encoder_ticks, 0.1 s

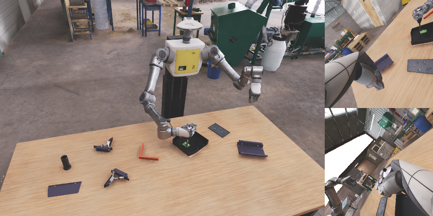R joints 37 31 -13 64 127 -72 5, 679 -147 949, -44 90 4, 90 44 3, 0, tips 22 61 117, 21 38 77, 6 37 76, -10 34 70. L joints 30 40 -1 121 52 -100 11, 614 324 1018, 0 0 -100, -90 43 0, 0, tips 19 -45 122, 20 -54 123, 7 -48 70, -11 -46 62. Torso joints 731. Base. Camera 1674 -729 1892, -77 26 -58, 29 95 4
2465,2406,1895,2778,3498,1234,2110,0,22,61,117,21,38,77,6,37,76,-10,34,70,2384,2505,2032,3421,2640,909,2171,0,19,-45,122,20,-54,123,7,-48,70,-11,-46,62,731,0,0,2048

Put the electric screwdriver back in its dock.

2461,2410,1895,2795,3496,1246,2116,0,24,71,111,22,48,60,6,49,62,-12,46,59,2384,2505,2032,3423,2640,908,2172,0,19,-49,121,21,-51,121,7,-48,70,-11,-46,61,731,0,0,2048
